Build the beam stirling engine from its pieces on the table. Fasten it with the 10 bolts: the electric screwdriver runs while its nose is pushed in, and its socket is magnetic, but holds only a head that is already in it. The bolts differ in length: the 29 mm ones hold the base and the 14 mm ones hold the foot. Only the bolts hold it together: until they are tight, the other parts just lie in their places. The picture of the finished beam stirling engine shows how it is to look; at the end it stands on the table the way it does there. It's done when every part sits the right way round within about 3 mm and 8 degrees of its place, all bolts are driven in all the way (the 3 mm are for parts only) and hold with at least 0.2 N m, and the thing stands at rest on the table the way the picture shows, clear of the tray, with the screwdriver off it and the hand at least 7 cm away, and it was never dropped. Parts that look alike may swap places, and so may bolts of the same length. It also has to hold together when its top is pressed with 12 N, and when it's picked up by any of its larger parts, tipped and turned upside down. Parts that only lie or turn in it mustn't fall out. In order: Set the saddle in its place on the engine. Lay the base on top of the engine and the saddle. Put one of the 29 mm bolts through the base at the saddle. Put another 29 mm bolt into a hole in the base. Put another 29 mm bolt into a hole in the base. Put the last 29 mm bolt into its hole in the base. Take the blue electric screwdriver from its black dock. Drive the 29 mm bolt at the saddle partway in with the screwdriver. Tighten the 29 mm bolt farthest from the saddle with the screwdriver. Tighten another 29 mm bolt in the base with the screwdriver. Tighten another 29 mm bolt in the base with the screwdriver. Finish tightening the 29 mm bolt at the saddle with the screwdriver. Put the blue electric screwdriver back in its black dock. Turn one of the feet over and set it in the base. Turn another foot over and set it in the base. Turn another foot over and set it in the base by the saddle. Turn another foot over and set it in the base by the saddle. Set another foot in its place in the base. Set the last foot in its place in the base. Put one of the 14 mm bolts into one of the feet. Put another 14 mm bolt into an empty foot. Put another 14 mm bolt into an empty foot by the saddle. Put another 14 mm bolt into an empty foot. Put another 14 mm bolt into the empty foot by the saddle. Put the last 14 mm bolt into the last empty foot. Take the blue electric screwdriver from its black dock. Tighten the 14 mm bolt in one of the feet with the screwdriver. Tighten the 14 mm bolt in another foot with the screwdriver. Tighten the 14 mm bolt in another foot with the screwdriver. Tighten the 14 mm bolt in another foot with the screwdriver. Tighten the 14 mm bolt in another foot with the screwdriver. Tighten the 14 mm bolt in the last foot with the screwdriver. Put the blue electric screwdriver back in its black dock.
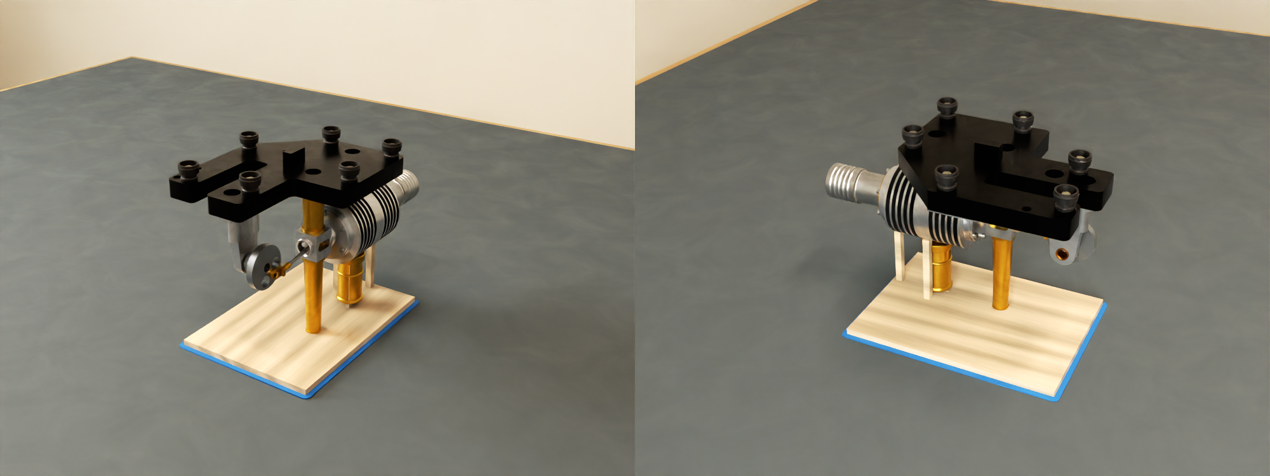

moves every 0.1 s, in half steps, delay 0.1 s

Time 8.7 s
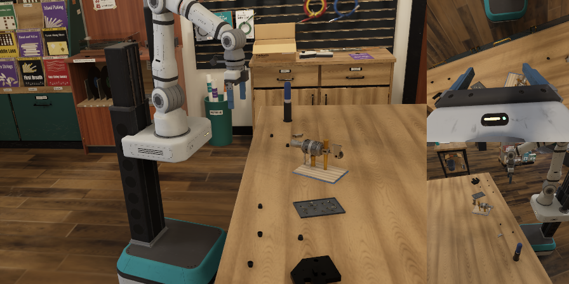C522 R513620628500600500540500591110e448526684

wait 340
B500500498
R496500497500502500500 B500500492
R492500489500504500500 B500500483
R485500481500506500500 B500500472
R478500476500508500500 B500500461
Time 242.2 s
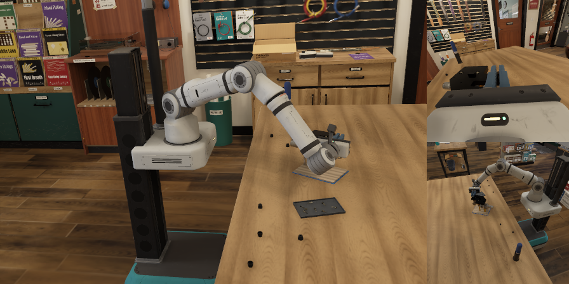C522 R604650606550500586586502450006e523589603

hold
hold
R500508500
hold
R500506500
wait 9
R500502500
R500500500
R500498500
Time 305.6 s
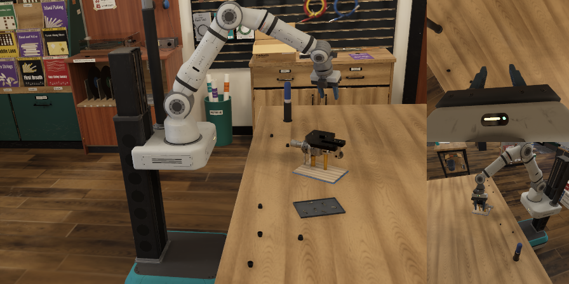C522 R612635680525590535581500442050e512544664

R489494608478486514500
R483496609480486513500
R481498610482486512500
R475500606482486509500
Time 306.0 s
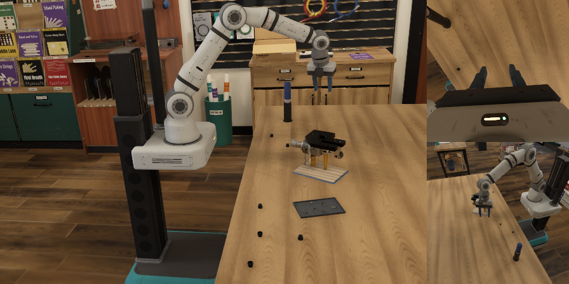C522 R610634702513597521587499451050e515546676

R470498602484486508500
R469498603488486507500
R471498604489486506500
R472498605488486504500
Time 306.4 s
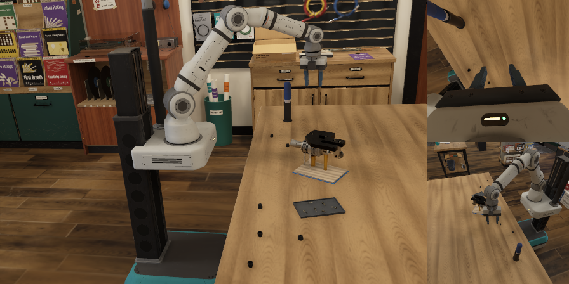C522 R604634724505599510591500459050e516550688

R470498605490486503500
R466498602493486504500
R461498598495486503500
R454496597496486502500
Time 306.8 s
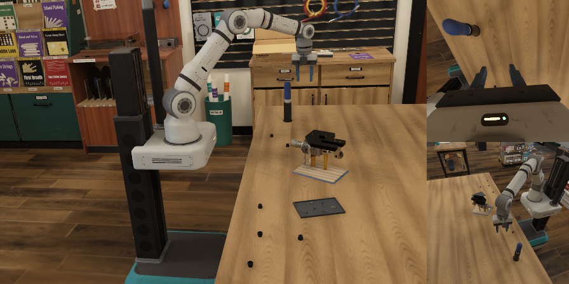C522 R598633745502600503595499469050e517554700

R449496595496488502500
R450496585498488501500
R457502573500490500500
R469510553500492500500
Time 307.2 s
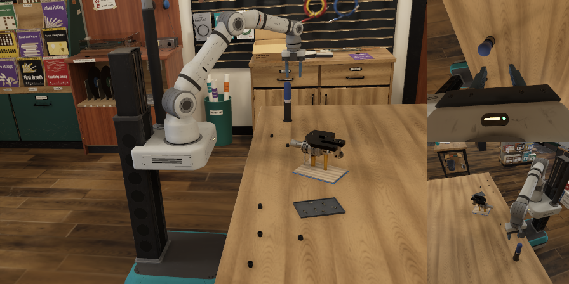C522 R588633765500600500597500478050e514557710

R479516536
R490518519500498500500
R496516505
R499510498
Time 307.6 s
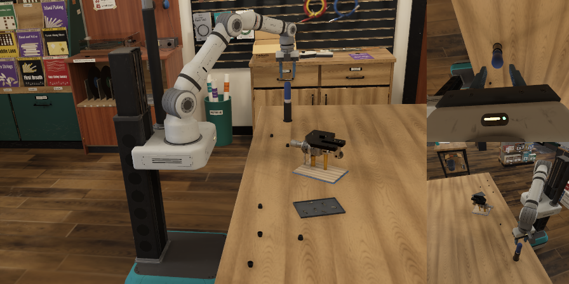C522 R583635773501600500598499481050e512559714

hold
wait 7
R500500500
hold
R500504500
